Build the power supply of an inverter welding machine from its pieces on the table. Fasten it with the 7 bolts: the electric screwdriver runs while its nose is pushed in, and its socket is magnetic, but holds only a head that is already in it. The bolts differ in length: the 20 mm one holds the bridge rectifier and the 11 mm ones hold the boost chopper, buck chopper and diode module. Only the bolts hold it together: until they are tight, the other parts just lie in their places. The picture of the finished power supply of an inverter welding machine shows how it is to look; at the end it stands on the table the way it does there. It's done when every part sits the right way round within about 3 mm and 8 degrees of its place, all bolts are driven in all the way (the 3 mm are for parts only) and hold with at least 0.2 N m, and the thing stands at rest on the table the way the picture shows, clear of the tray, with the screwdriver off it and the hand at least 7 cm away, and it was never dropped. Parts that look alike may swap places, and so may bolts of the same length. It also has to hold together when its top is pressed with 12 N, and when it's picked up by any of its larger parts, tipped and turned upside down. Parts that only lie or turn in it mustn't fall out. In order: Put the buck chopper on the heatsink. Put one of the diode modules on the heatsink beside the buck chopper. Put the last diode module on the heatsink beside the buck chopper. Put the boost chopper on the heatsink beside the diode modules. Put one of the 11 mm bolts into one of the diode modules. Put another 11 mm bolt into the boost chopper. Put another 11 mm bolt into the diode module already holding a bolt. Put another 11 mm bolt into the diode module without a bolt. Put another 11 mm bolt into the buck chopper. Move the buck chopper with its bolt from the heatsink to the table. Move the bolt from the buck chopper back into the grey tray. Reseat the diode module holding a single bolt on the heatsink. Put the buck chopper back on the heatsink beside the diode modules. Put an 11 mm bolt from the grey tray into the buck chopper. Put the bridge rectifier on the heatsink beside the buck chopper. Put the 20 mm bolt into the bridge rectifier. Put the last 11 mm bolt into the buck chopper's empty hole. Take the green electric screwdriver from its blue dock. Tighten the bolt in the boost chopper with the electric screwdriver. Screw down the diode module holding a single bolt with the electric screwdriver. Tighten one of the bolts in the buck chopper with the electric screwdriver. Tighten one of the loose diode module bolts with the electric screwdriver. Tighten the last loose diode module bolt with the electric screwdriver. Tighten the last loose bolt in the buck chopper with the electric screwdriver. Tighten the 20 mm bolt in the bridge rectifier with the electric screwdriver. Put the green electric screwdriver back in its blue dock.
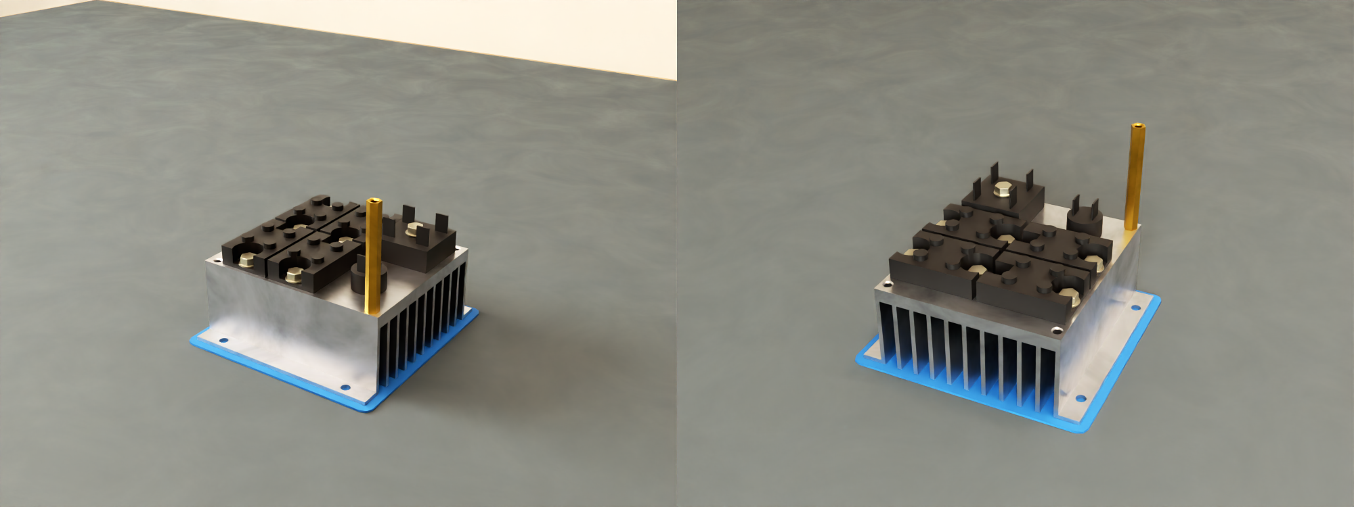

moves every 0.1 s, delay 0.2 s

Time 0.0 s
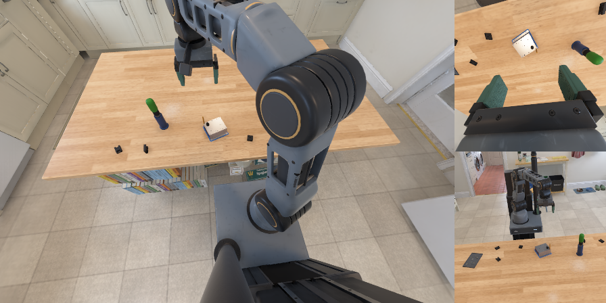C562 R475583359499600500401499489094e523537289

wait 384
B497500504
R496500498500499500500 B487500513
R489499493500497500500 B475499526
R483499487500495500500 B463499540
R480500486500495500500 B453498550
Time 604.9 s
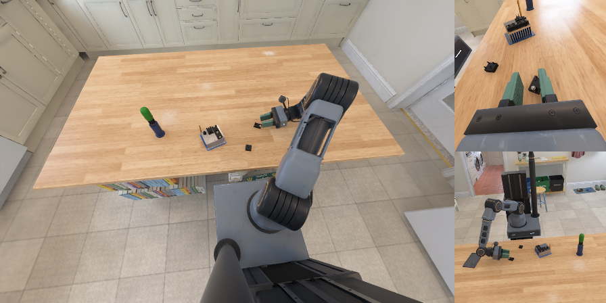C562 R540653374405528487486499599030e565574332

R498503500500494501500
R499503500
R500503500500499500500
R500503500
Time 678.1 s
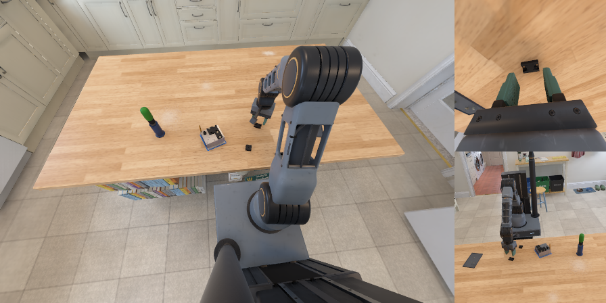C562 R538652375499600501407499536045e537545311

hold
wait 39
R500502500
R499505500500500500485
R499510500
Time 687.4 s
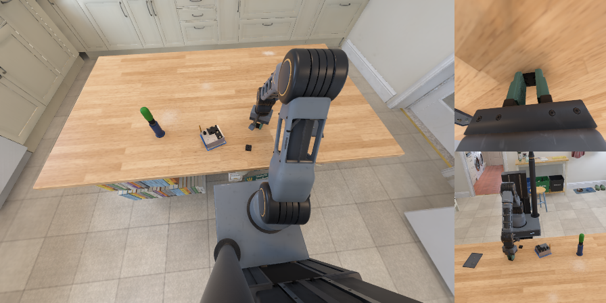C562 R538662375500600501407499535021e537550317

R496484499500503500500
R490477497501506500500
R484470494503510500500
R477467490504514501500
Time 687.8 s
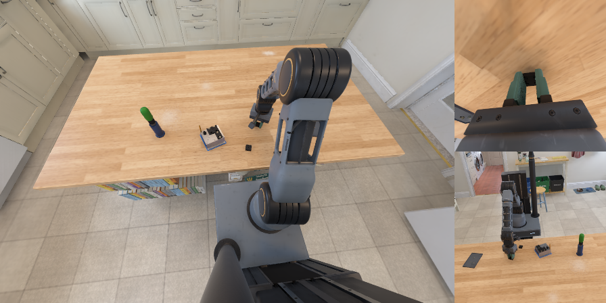C562 R537659374499600501407499537020e536548315

R470467488504517502500
R463472486503518502500
R458480483502518503500
R453488481500517503500
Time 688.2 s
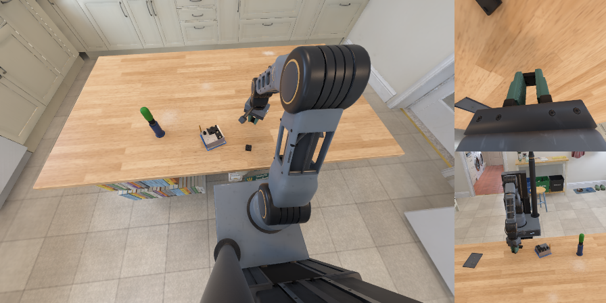C562 R528645371499600506416496554020e533541303

R450494480498515503500
R448499480496514502500
R449502479496515501500
R452506479496514500500
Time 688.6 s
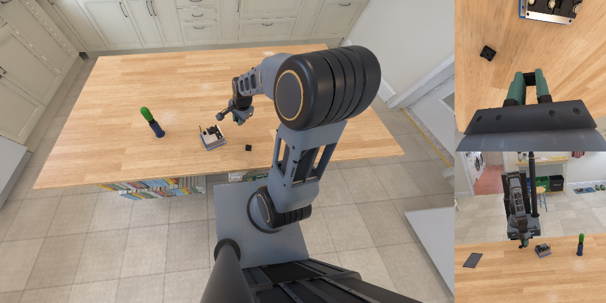C562 R508639363497600507433493573020e528538295

R456511482496512500500
R464514486496510500500
R475516489497508500500
R485514493499505500500
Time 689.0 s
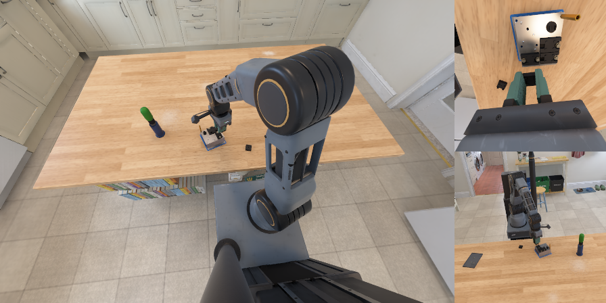C562 R488641354498600502449497586020e521539295

R493512497
R497508500
R500505500
R500502500
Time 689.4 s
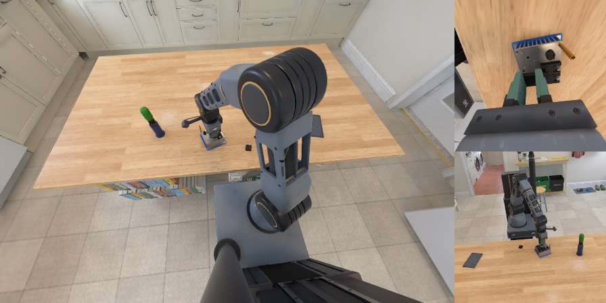C562 R480647351499600500456500590020e517541298

R500501500
hold
hold
R500500500
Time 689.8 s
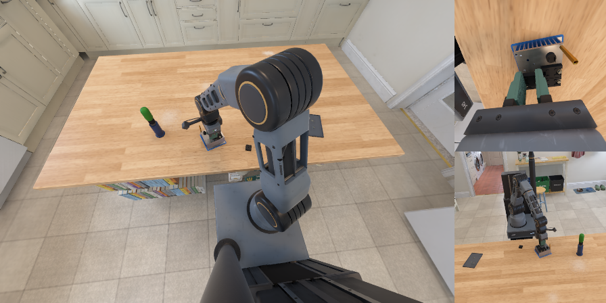C562 R480648351499600500456500590020e516542299

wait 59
R500501500
R500503500
R500504500
R500505500
R500506500
R500506500
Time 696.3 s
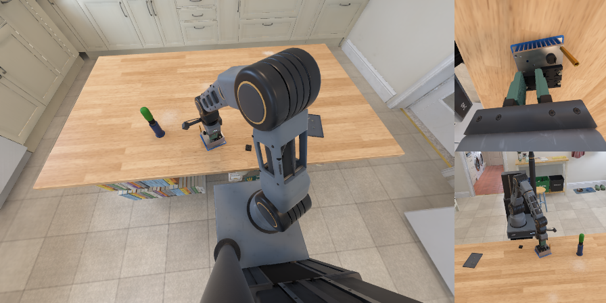C562 R480649351499600500456500590020e516542300

R500505500
R500504500
R500503500500500500500
R500503501
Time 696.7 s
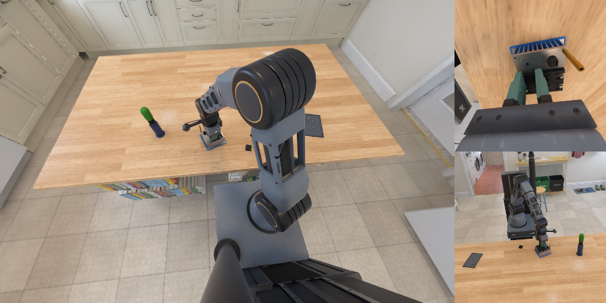C562 R480652351499600500456500590020e515543301

hold
hold
hold
hold
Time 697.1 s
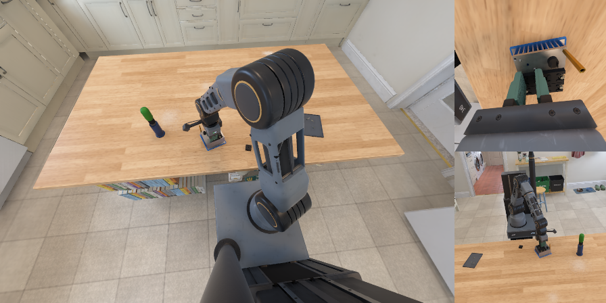C562 R480652351499600499456500590020e514543301

hold
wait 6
R501502501
R502502501
R502502501
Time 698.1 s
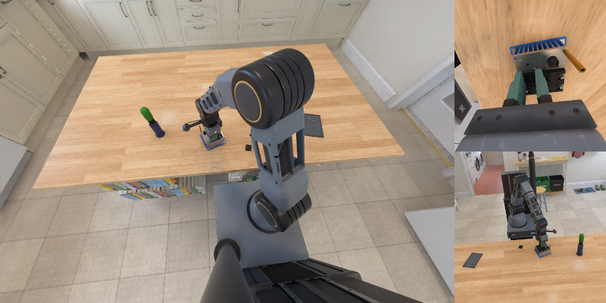C562 R480652351499600499456500590020e514543301

hold
hold
hold
hold
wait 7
